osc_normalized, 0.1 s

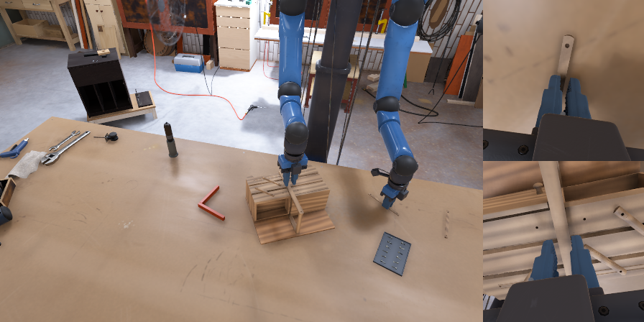R 615 -99 163, 0 0 -100, 49 -87 0, 19. L 501 298 22, -6 4 -100, 77 -64 -7, 9. Base. Camera 1398 -59 948, -72 -21 -67, -27 96 -1

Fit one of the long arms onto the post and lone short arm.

[0.000, 0.000, 0.000, 0.000, 0.000, 0.000, 0.59, -0.002, -0.002, -0.009, 0.000, 0.000, 0.000, 0.79, 0.000, 0.000, 0.000]
